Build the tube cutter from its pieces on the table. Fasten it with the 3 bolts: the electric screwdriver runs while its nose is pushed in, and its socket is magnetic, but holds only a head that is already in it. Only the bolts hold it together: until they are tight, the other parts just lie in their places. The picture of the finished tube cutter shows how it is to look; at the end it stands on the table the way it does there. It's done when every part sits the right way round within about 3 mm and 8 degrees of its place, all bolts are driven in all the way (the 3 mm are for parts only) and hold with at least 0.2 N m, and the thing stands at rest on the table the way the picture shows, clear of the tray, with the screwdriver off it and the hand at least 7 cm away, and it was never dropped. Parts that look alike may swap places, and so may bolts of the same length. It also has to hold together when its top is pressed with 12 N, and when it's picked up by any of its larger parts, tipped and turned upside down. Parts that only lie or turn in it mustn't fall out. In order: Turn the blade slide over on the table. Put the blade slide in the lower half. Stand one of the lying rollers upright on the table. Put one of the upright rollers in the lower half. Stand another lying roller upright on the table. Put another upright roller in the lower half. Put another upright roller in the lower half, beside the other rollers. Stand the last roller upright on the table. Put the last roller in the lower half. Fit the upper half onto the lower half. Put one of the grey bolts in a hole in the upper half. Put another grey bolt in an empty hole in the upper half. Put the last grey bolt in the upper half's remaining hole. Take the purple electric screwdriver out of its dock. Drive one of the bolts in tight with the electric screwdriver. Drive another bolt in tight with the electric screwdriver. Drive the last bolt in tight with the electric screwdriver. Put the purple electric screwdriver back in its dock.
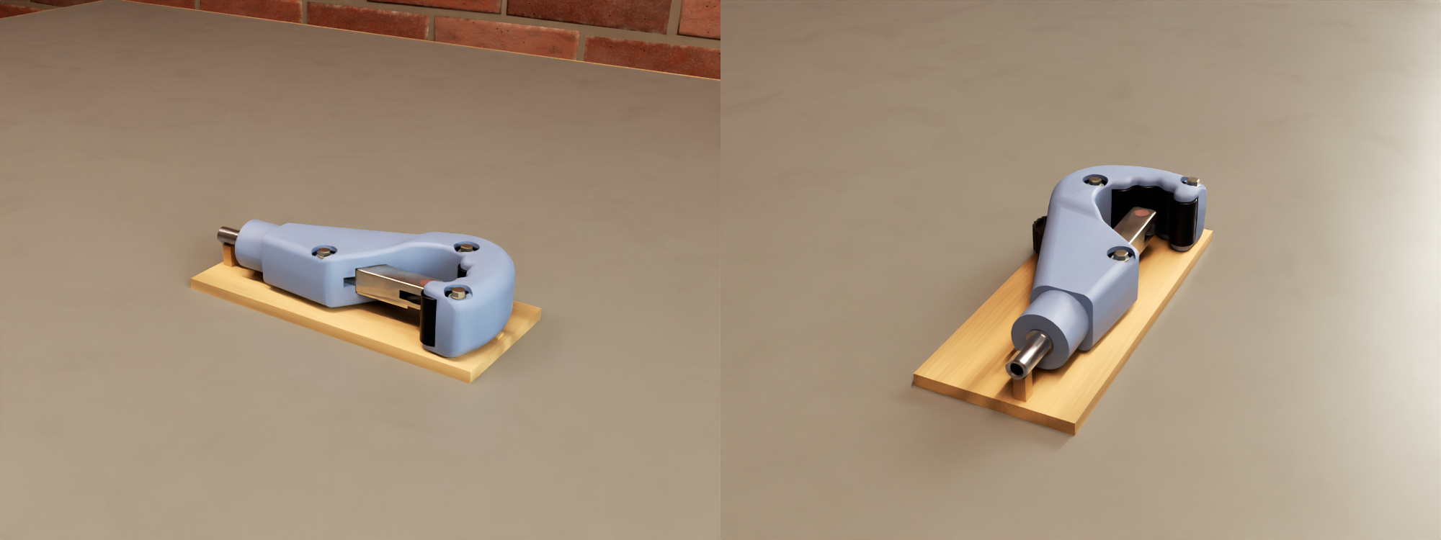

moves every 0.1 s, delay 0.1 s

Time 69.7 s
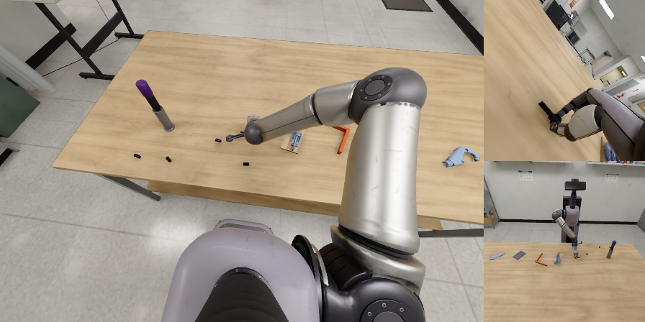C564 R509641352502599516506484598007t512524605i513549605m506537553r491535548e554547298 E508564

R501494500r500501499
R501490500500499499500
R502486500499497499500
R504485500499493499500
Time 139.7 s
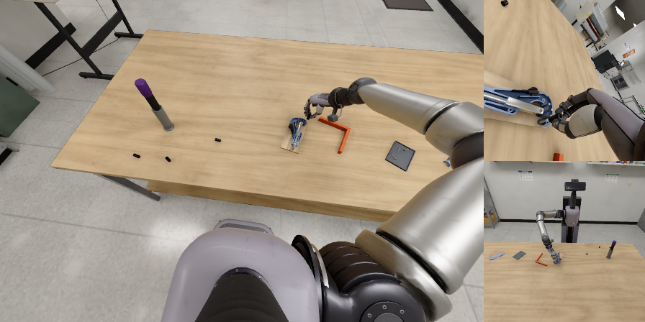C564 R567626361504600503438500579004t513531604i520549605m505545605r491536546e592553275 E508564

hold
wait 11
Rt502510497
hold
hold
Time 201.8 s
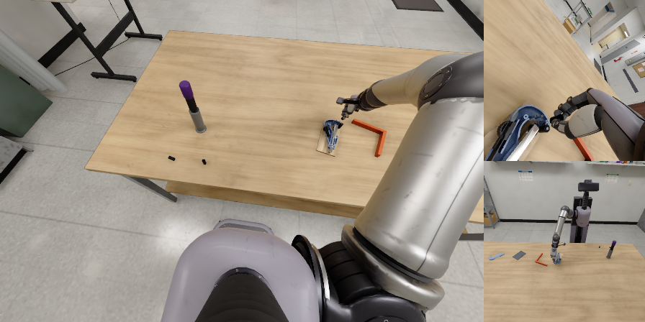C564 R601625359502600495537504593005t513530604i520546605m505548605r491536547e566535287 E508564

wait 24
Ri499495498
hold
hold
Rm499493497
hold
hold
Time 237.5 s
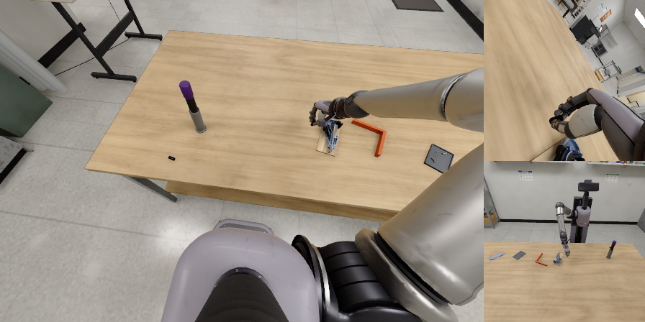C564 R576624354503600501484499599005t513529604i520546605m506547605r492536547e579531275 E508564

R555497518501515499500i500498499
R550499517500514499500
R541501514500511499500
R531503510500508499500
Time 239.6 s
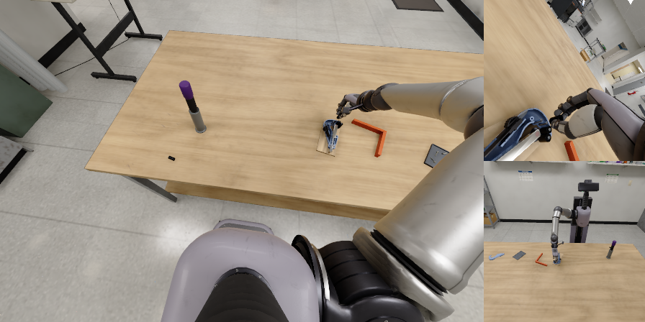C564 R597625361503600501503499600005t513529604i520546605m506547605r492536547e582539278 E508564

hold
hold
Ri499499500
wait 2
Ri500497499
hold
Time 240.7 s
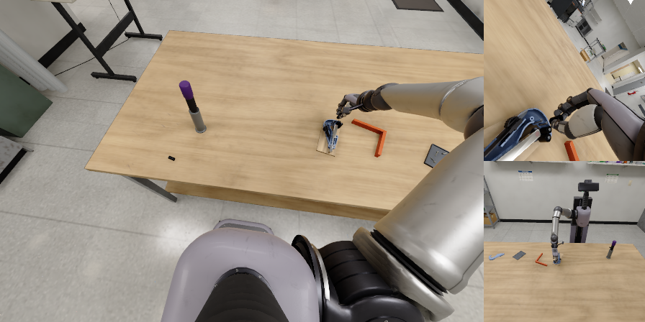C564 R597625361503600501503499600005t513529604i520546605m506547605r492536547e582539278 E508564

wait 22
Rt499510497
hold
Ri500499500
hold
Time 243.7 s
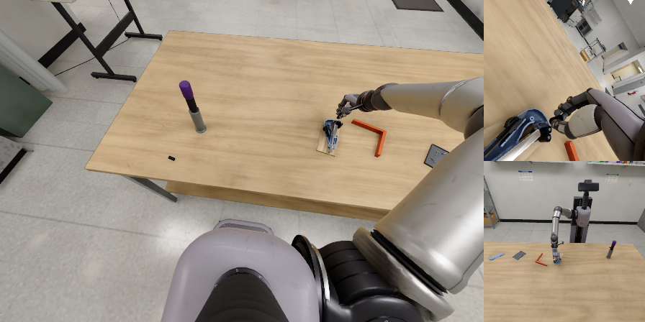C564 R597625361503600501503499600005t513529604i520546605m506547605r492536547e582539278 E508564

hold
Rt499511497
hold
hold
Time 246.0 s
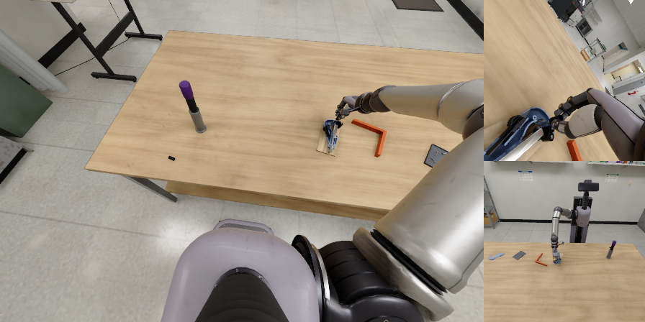C564 R597627361503600501503499600005t513529605i520546605m506547605r492536547e583540278 E508564

R499502499
R499502500
hold
R499500500
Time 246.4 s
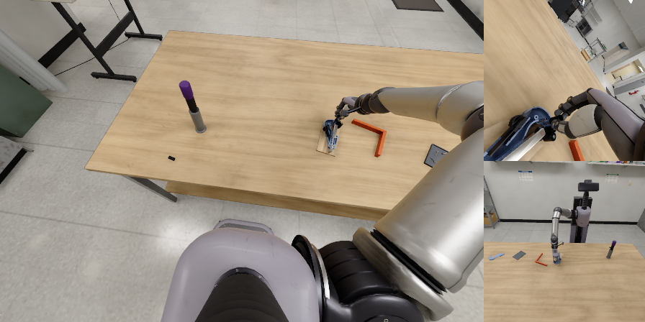C564 R597628361502600501503499600005t513529605i520546605m506547605r492536547e583541279 E508564

R498498499
hold
R499498498
R501499498
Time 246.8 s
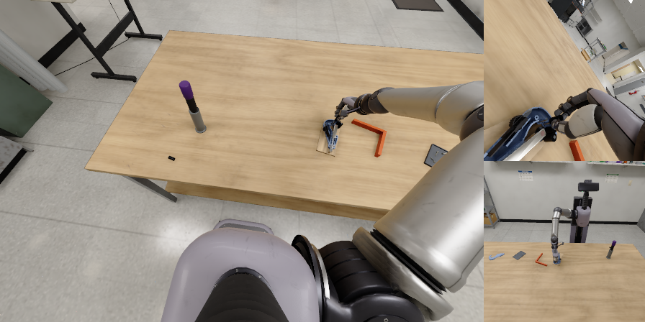C564 R597628361502600501503499600005t513529605i520546605m506547605r492536547e583541279 E508564

R501499499
R501499501
R499500502
R498500502
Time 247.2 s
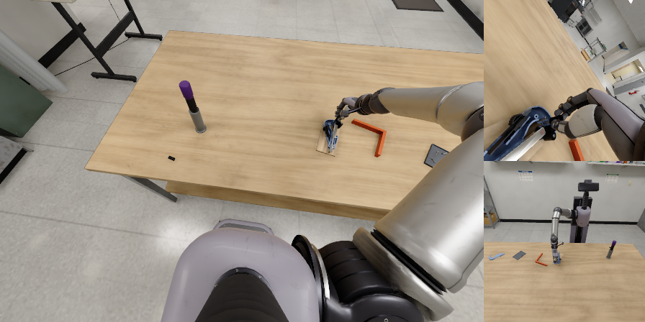C564 R597628361502600501503499600005t513529605i520546605m506547605r492536547e583541279 E508564

R497500500
R497499499
R498499498
R499499498
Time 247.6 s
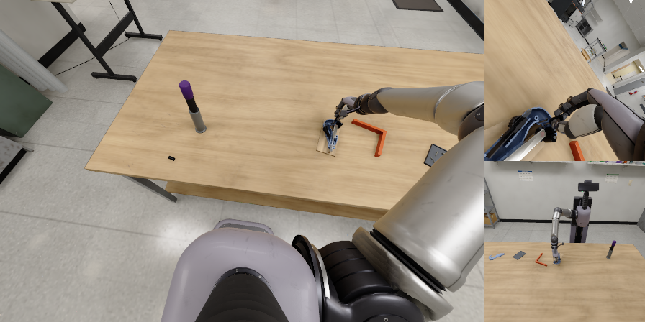C564 R597629361502600501503499600005t513529605i520546605m506547605r492536547e583541279 E508564

R500499498
hold
R500500499
R499501500
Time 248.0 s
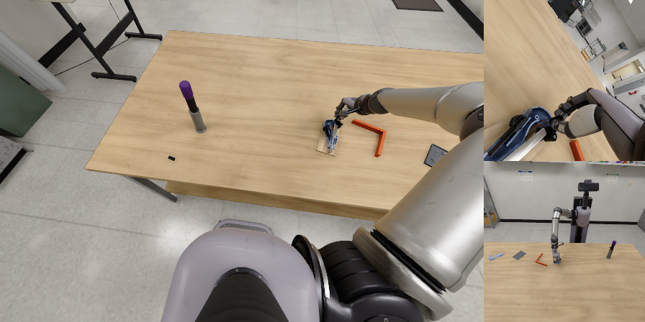C564 R597629361502600501503499600005t513529605i520546605m506547605r492536547e583541279 E508564

R499502500
R499503500
R499502500
R499502499
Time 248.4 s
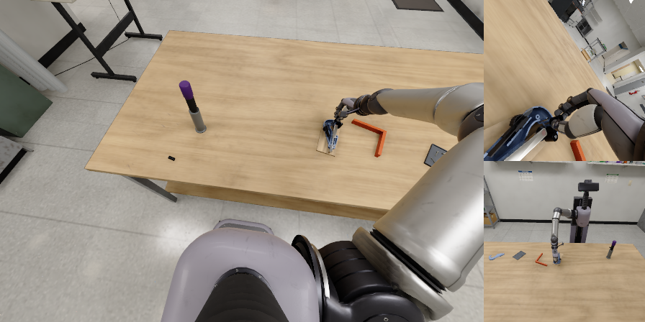C564 R597630361502600501503499600005t513529605i520546605m506547605r492536547e583542279 E508564

R499502499
R498504499
R499505499
R499505499
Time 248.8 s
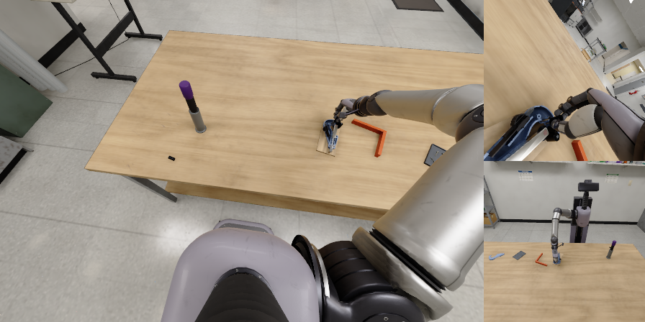C564 R597631361502600501503499600006t513529605i520546605m506547605r492536547e583543279 E508564

hold
hold
hold
hold
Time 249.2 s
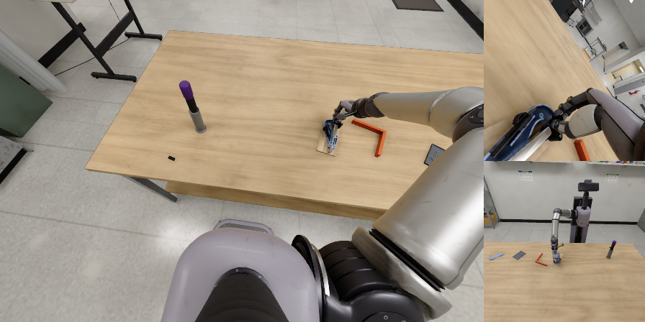C564 R597632361502600501503499600005t513529605i520546605m506547605r492536547e584543280 E508564

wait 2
Rt499508498i500499500m499493497
R499498499t500502499m500498499
R499497499t500499500i500501500m500501500
Rt500498500i500502500m500502500
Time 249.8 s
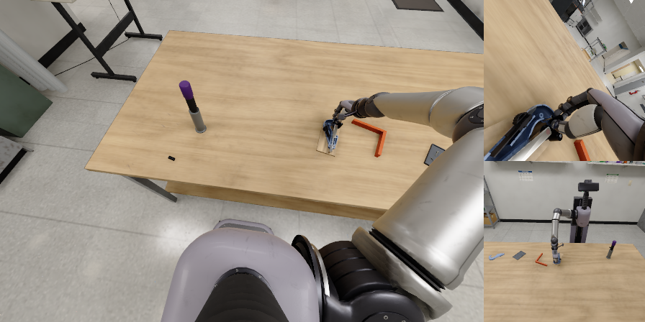C565 R597632361502600501503499600007t513528605i520547605m506548606r492536547e584543279 E508564

Rt500497500i500504500m500503500
Rt500496500i500506500m500505500
Rt500497500m500505500r500499504
Rt500499500i500504500r500498506
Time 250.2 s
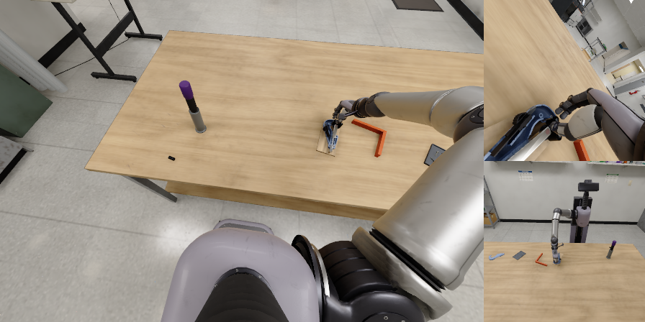C564 R597632361502600501503499600017t513524605i520553605m506554606r492535548e584543279 E508564

Rm500501500r500498507
hold
Rr500500503
hold
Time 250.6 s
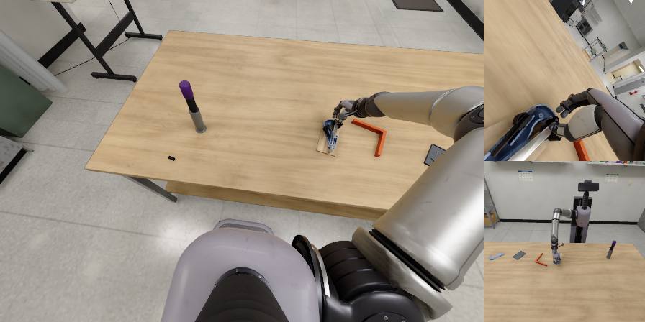C564 R597632361502600501503499600018t513524605i520554605m506554606r492534555e584543279 E508564

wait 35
R499498500
R499496500
R500491500
R500483500
R499472500
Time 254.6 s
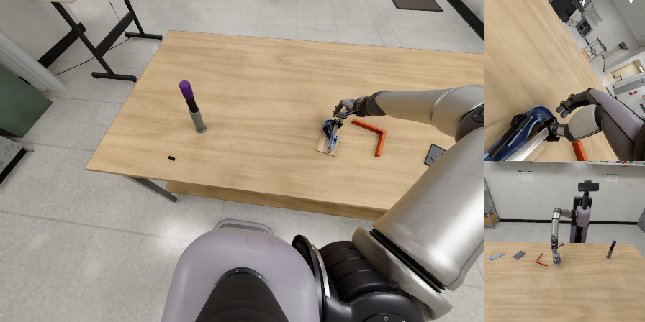C565 R597629361502600501503499600018t513524605i520554605m506554606r492534555e583542279 E508564

R498460499
R498450499
R498444499
R499440500e486472487
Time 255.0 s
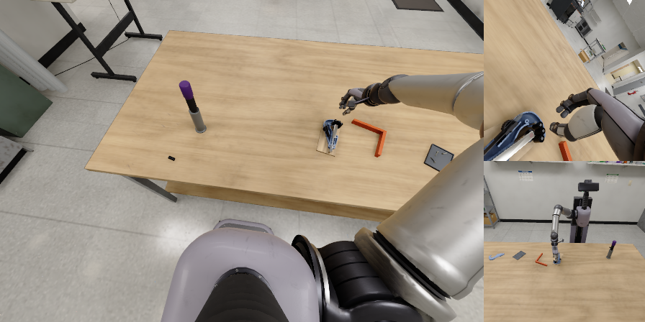C564 R597611361502600501503499600018t513524605i520554605m506554606r492534555e581533275 E508564

R499438501
R499435500
R499434499
R499436498
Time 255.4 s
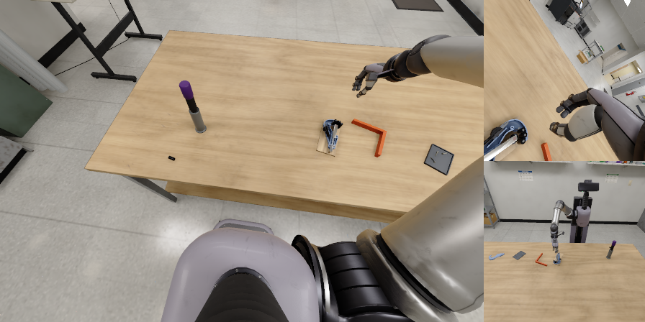C564 R597589361502600501503499600018t513524605i520554605m506554606r492534555e576524270 E508564

R499441499
R500452500
R500466501
R499480500
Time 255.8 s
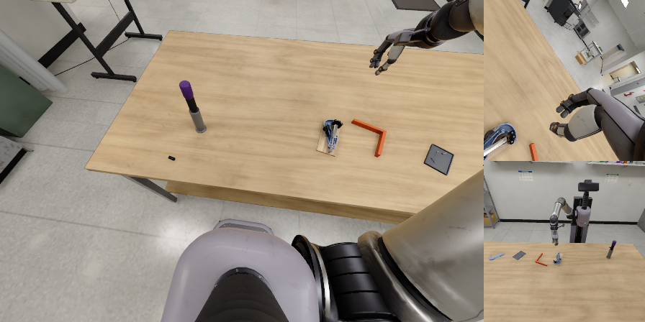C564 R597574361502600501503499600018t513524605i520554605m506554606r492534555e573520268 E508564

hold
hold
R499499500
hold
hold
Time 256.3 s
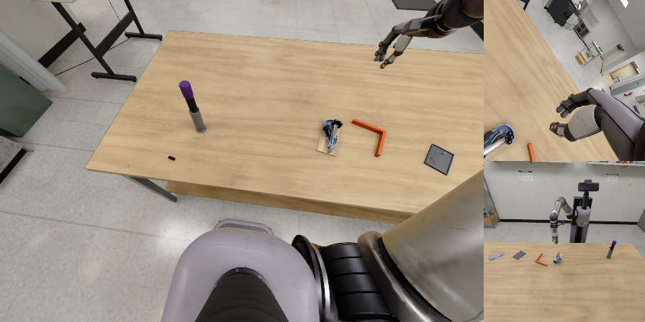C564 R597572361502600501503499600018t513524605i520554605m506554606r492534555e572520268 E508564

hold
Rt500499500i500502500m499499499
Rt499492501i499510502m499494495
Rt499480502i498523502m499484480
Rt500472500i495527500m500483467
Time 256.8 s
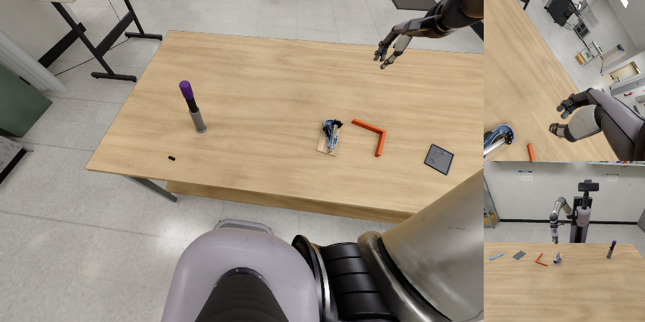C564 R597572361502600501503499600027t512516606i519565608m504546598r492534555e572520268 E508564

Rt501473497i496524496m501490465
Ri495514496m501497480
Rm500499492
Rm500501496
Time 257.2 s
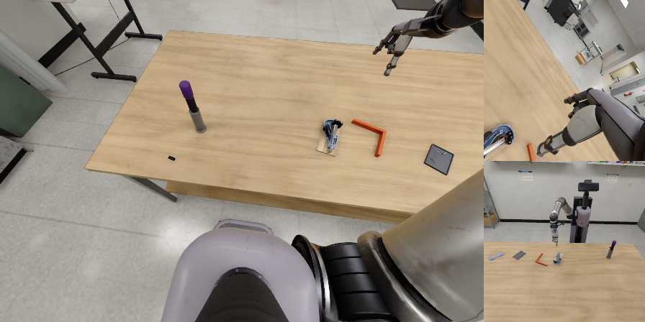C564 R597572361502600501503499600058t513491604i514586605m505536566r492534555e572520268 E508564

Rm500501497
hold
B500501500
B499506500
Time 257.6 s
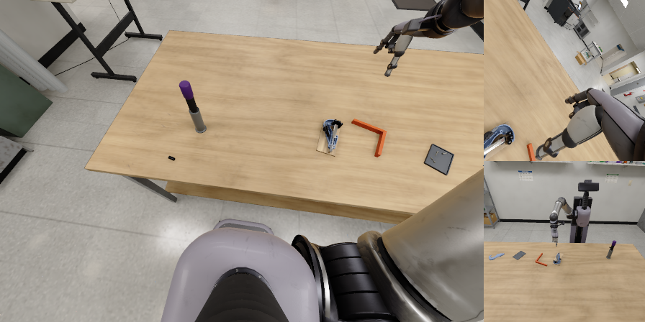C564 R597572361502600501503499600060t513489603i513587605m505537563r492534555e572520268 E508564

B497512500
B495519500
B494525500
B493531500
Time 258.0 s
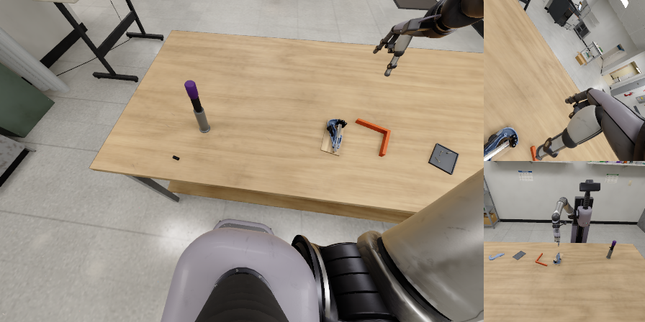C564 R597572361502600501503499600060t513489603i513587604m505537563r492534555e574520268 E508564

B491536500
B489542500
B488548500
B488553500
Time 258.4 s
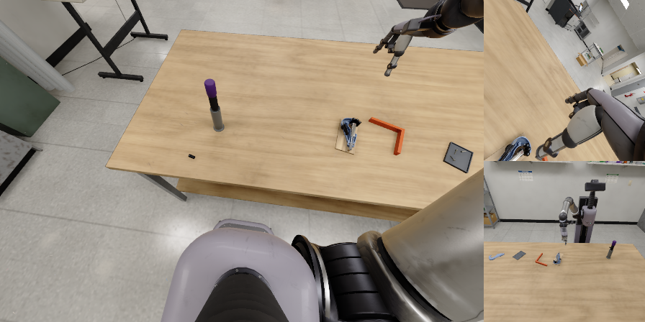C564 R597572361502600501503499600060t513489603i513588604m505537563r492534555e572520268 E508564

B487557500
B485561499
B484564499
B484567500
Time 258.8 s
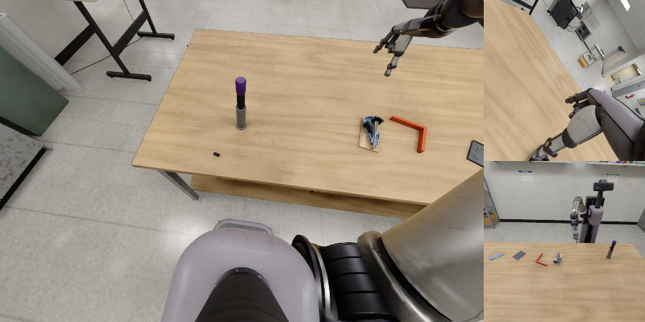C564 R597572361502600501503499600060t513489603i513588604m505537563r492534555e576520269 E508564

B483569500
B483572500
B482573500
B482574500
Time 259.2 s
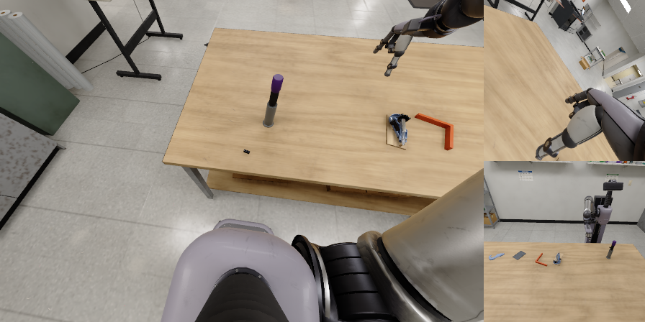C565 R597572361502600501503499600060t513489603i513588604m505537563r492534555e576520269 E508564

B482574500
B483574500
B483572500
B483571500
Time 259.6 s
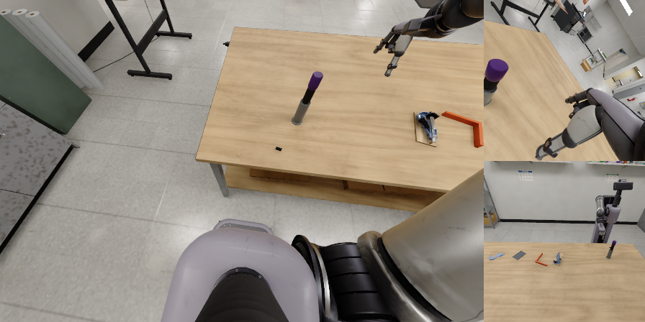C564 R597572361502600501503499600060t513489603i513588604m505537563r492534555e573520268 E508564

B483569500
B484567499
B485563499
B486559500
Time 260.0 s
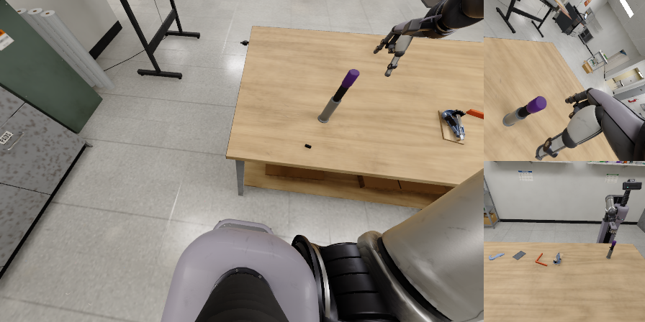C564 R597572361502600501503499600060t513489603i513588604m505537563r492534555e573520268 E508564

B486555500
B487551500
B489546500
B491541500
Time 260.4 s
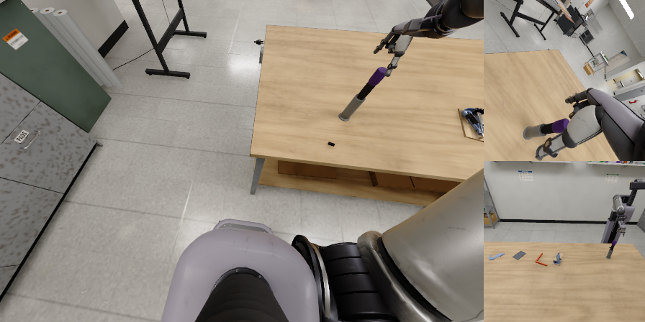C564 R597572361502600501503499600060t513489603i513588604m505537563r492534555e575520269 E508564

B492535500
B493529500
B494523500
B496517500
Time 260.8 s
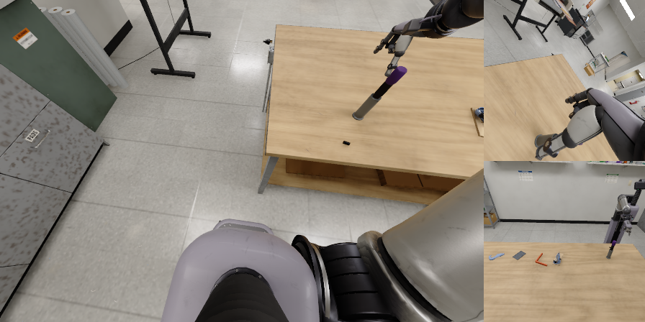C564 R597572361502600501503499600060t513489603i513588604m505537563r492534555e573520268 E508564

B497510500
hold
hold
hold
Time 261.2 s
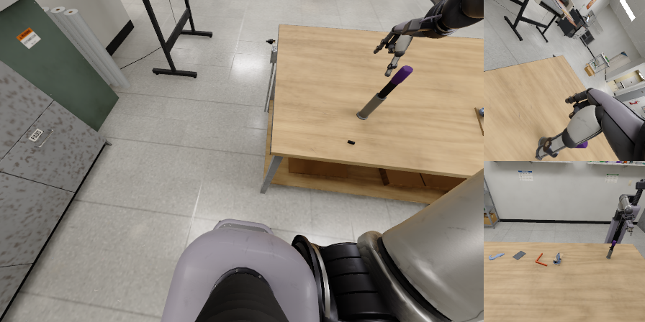C564 R597572361502600501503499600060t513489603i513588604m505537563r492534555e572520268 E508564

hold
hold
hold
hold
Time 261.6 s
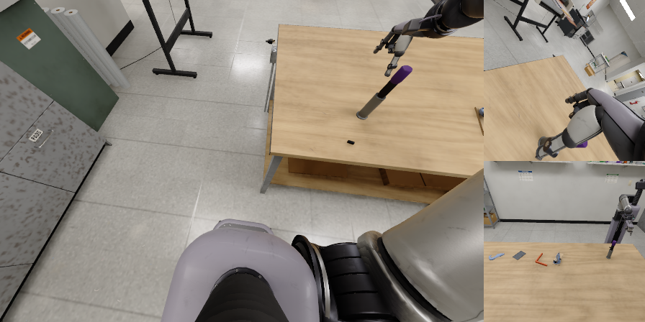C564 R597572361502600501503499600060t513489603i513588604m505537563r492534555e573520268 E508564

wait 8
R498501499
R498508499500499502500e500501501
R497519497501499503500e500501502
R498531495501500505500e499502503
R501540492502502506500e499502504
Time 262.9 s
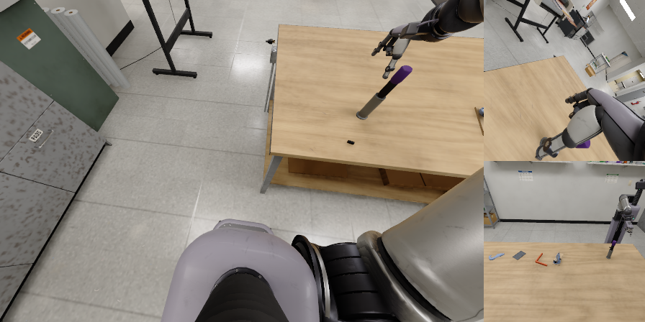C564 R596576361500600502502498600060t513489603i513588604m505537563r492534555e572520269 E508564

R507546488503505506500e499503505
R515551482503509505500e499503505
R523553475502513502500e499503505
R530552467500517500500e499502505
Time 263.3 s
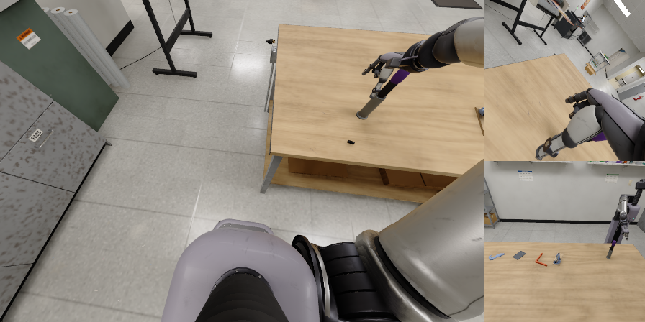C564 R601595355493600505512496599060t513489603i513588604m505537563r492534555e572521270 E508564

R533548461498519497500e498502505
R533542458496520496500e498502505
R530534460495518495500e498502504
R524524466495515495500e498501503
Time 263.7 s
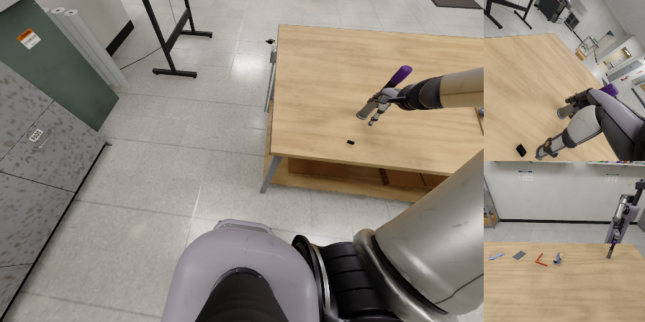C564 R612611341498600503534498594060t513489603i513588604m505537563r492534555e572522272 E508564

R515515476496509497500
R506506488498505498500
R501502495
hold
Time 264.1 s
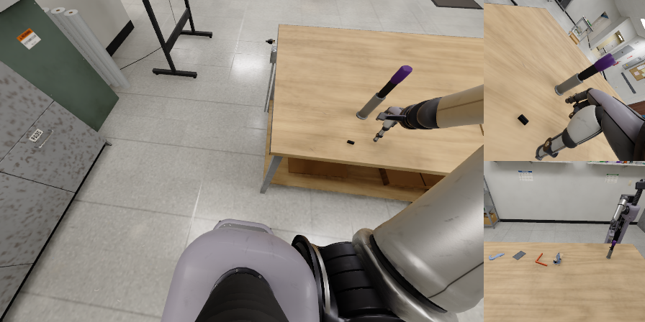C564 R617615335501600500542500591060t513489603i513588604m505537563r492534555e572522272 E508564

R499499500
hold
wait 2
Rt500505501i500499500
R499502500t500504501i500497501
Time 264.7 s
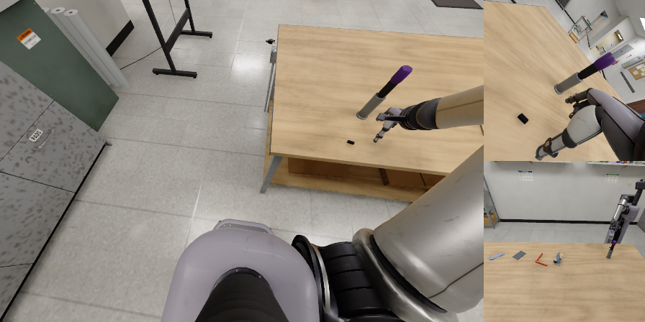C564 R617615335501600500542500591059t513490603i513587604m505537563r492534555e572522272 E508564

R499506500t500508501i500496501
R499515499t500514500i500490500
R499523499i500490500
R499530499t500512500
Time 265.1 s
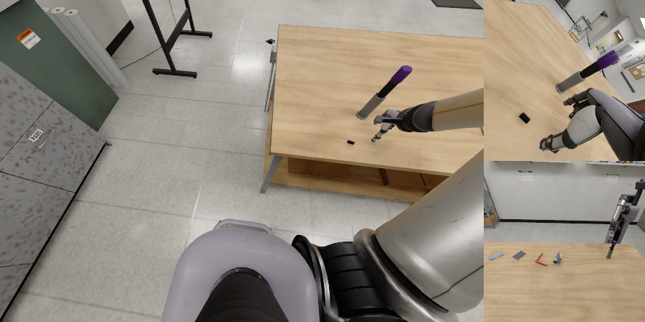C564 R617621335501600500542500591038t513505604i513574606m505537563r492534555e576525271 E508564

R499532499t499514500i499492499
R499528499t500514500i500490499
R499523499t500511500i500489500
R499514500t500502500i500489500
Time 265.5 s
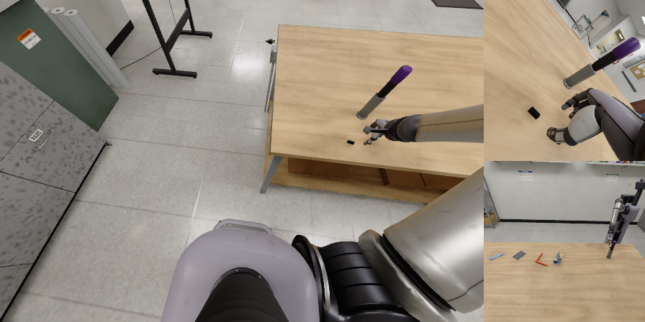C564 R617631335501600500542500591018t513519604i513563605m505537563r492534555e584531269 E508564

R499509500t500501500i500496500
R499503500t500499500i500498500
Rt501507499i501493499m500500499
Rt501515496i502484496m500500497r500500498
